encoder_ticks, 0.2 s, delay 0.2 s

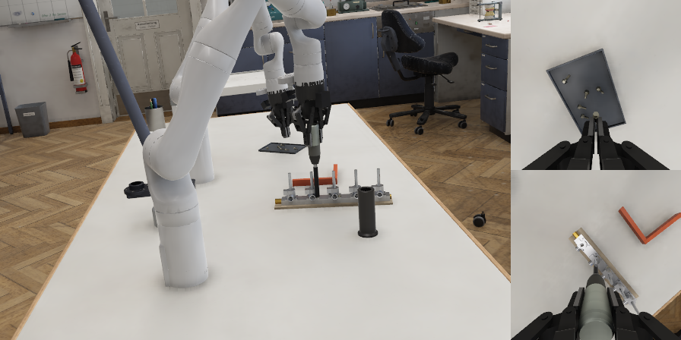R joints 23 33 -35 90 21 64 67, 395 5 197, 0 0 -100, 77 64 0, 32. L joints -31 33 21 116 -33 39 -51, 364 569 69, 9 -13 -99, 80 59 0, 3. Camera 217 -1520 623, 1 95 -31, 99 -4 -10
2305,2422,1645,3068,2282,2778,2814,32,1701,2428,2287,3373,1669,2492,1473,3

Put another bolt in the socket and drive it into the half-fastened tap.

2306,2425,1647,3078,2285,2764,2809,22,1701,2428,2287,3373,1669,2492,1473,0
